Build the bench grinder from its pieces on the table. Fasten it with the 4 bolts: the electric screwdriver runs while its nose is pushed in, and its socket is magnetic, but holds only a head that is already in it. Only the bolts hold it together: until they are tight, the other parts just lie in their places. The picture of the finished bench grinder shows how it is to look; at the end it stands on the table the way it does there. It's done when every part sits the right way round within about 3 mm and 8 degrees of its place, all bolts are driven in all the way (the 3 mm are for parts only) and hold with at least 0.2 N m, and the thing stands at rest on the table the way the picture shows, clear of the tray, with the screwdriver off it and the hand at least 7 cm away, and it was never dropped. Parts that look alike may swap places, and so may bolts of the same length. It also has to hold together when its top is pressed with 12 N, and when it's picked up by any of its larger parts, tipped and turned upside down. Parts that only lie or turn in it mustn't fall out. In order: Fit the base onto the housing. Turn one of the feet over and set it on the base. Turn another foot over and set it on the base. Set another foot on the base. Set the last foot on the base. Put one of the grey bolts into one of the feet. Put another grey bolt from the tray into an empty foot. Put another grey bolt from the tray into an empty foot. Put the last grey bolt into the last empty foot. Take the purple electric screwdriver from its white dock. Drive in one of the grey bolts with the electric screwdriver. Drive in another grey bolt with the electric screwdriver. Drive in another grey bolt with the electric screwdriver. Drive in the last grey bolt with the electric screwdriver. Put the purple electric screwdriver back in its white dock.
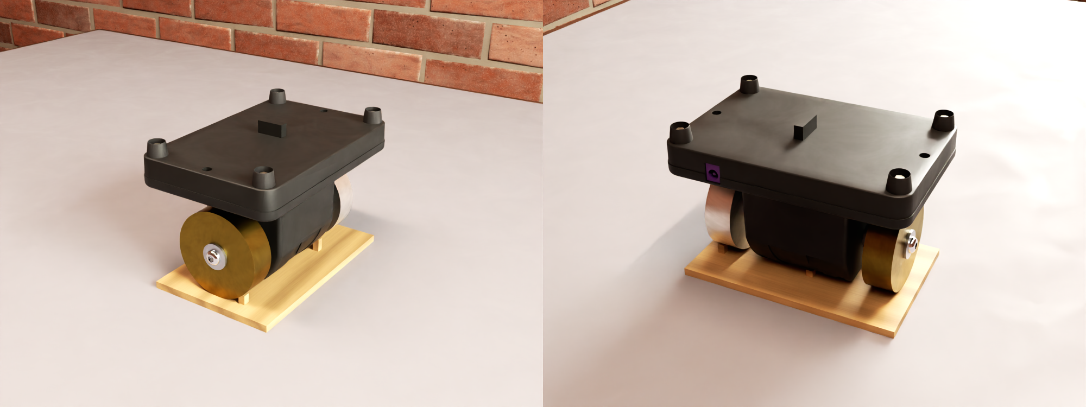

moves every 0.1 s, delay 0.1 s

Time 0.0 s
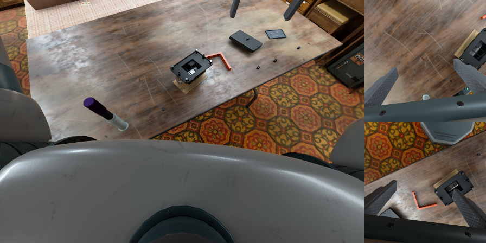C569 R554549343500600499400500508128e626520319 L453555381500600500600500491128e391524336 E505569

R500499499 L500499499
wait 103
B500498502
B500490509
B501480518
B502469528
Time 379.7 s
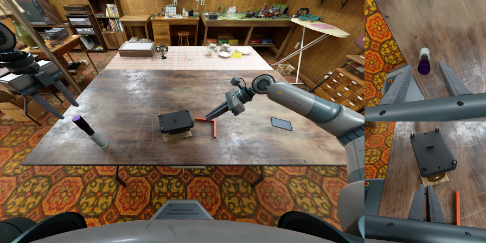C551 R527620349431573500508508599006e639584297 L384593335500600500526500596062e338544266 E500550

R489497497506494503500
R495498498
hold
hold
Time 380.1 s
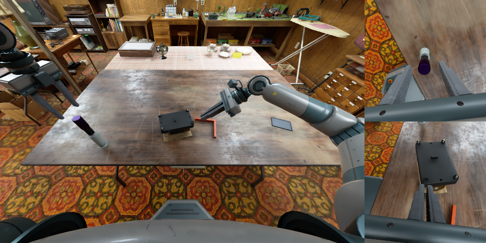C551 R523619349429570500501501600006e638586298 L384593335500600500526500596062e338544266 E500550

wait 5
R501499499501500500500
hold
hold
hold
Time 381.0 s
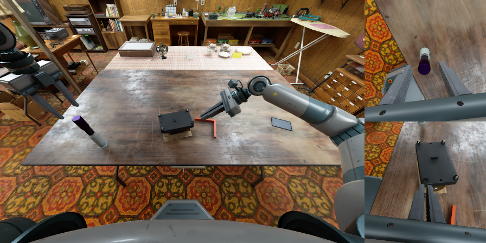C551 R523619349429570500501500600006e638586298 L384593335500600500526500596062e338544266 E500550

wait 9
R500499499
R498499499500500503500
R496499499500500507500
R492499500500500514500
R489499500500500520500
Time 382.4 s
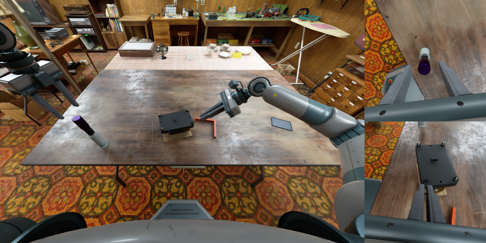C551 R522618349424565500501501600006e639588296 L384593335500600500526500596062e338544266 E500550

R485498499500500527500
R484497499500500532500
R483497500500500535500
R484497501501501536500
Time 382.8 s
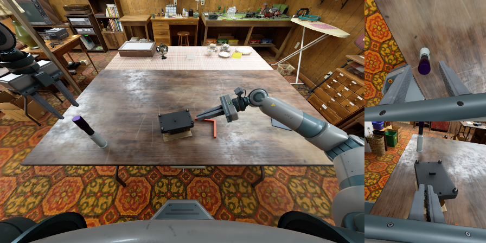C551 R516618348407536499500501600006e638603288 L384593335500600500526500596062e338544266 E500550

R487500501501501532500
R490502501501501527500
R493504500500501520500
R495505499500501514500
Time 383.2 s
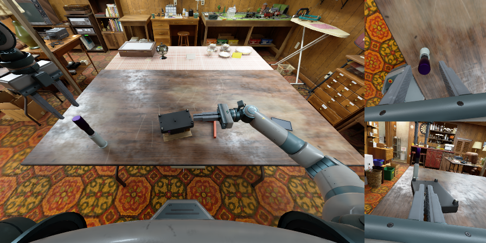C551 R512618349400503500500500600006e629622280 L384593335500600500526500596062e338544266 E500550

R497505498e489514494
R499504498500500503500
R500503499
hold
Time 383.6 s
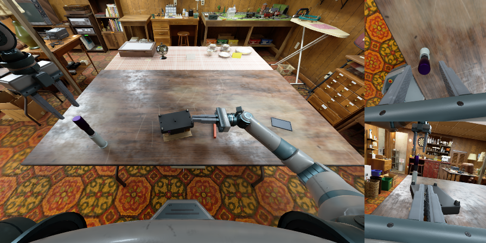C550 R512613347400496501501501600006e627618276 L385586334500600500527500596062e338537265 E500550

R500501499 L501499499
R500501499
hold
R501501499
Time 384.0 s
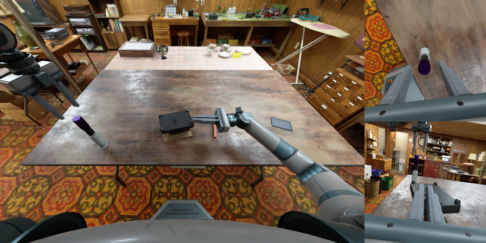C550 R512613347400496501501501600006e627618276 L385586334500600500527500596062e338537265 E500550

hold
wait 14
R501500498
hold
R501500498
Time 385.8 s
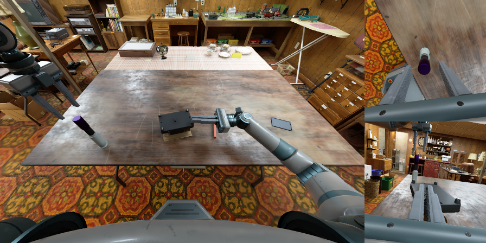C550 R512614347400496501501501600006e627618276 L385586334500600500527500596062e338537265 E500550

R501500498
R501501499
hold
R500501499
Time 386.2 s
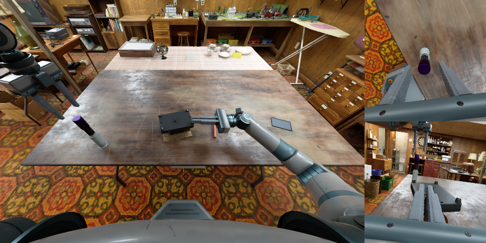C550 R512614347400496501501501600006e627618275 L385586334500600500527500596062e338537265 E500550

hold
hold
R500501499
hold
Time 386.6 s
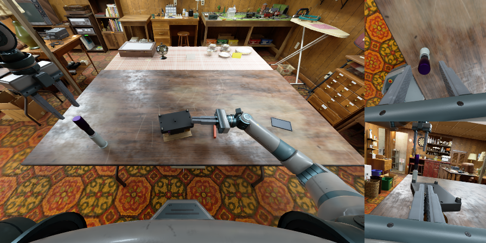C550 R512615347400496501501501600006e627619275 L385586334500600500527500596062e338537265 E500550

hold
R500502499
hold
hold
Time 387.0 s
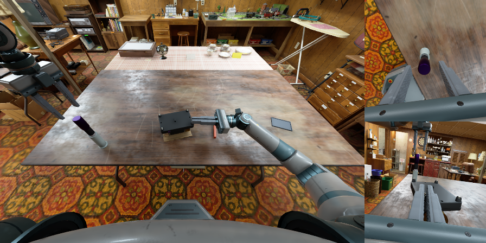C550 R512615347400496501501501600006e627619275 L385586334500600500527500596062e338537265 E500550

R501500499
R501501499
hold
R501501499
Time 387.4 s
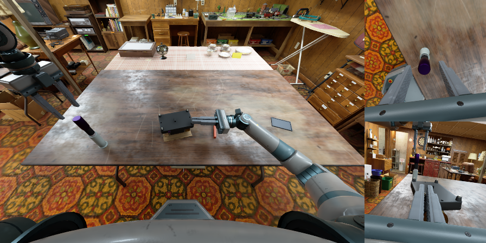C550 R512616347400496501501501600006e627619275 L385586334500600500527500596062e338537265 E500550

R500501499
R500501499
R500501499
R501501498
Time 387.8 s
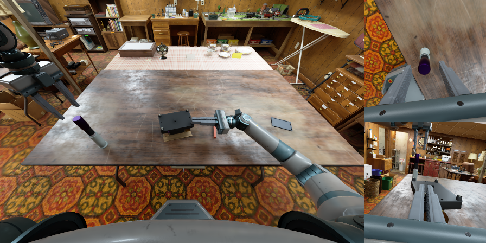C550 R512616347400496501501501600006e626619275 L385586334500600500527500596062e338537265 E500550

R501501498
R501502498
hold
R501499499500500500500
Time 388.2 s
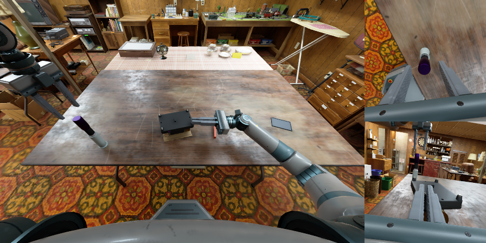C550 R512616347400496501501500600006e626620275 L385586334500600500527500596062e338537265 E500550

hold
hold
hold
hold
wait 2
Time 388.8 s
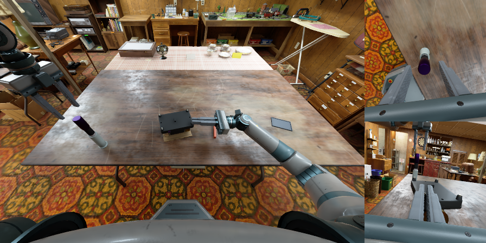C550 R512616347400496501501500600006e626620275 L385586334500600500527500596062e338537265 E500550

hold
hold
hold
hold
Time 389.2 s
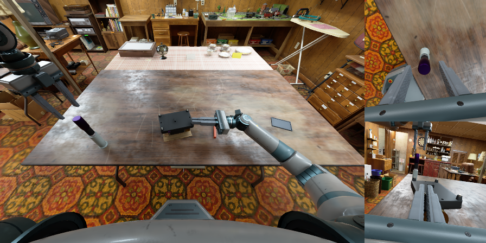C550 R512616347400496501501500600006e626620275 L385586334500600500527500596062e338537265 E500550

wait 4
R500499499500500500515
R500499499500500500513
hold
hold
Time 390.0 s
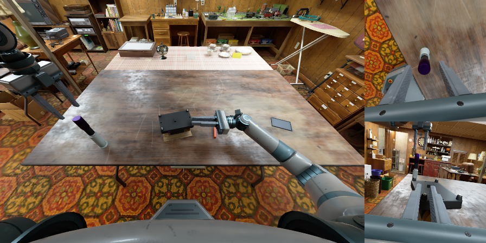C550 R512616347400496501501501600019e626619275 L385586334500600500527500596062e338537265 E500550

hold
hold
hold
hold
